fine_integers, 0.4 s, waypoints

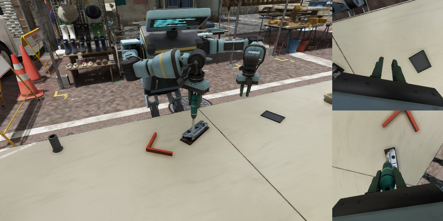R 588 -63 980, 0 0 -100, -87 -49 0, 31. L 454 334 893, 1 0 -100, 43 90 0, 24. Base. Camera 1265 -419 1413, -81 26 -52, 32 95 -3
58822,-6319,97963,27079,-15874,4,3091,45431,33448,89270,6913,30582,16,2393,0,0,0

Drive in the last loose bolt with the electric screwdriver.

59637,-7606,96615,27077,-15882,-59,50,45398,33447,89244,6916,30592,14,2393,-1,-16,0
